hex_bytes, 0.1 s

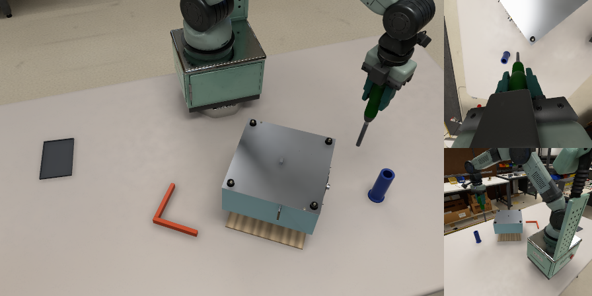R 359 705 703, 1 100 0, -68 1 73, 34. Camera 1085, 0 78 62, 100 0 0

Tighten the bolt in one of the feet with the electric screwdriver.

85D8887DF800800800FFF
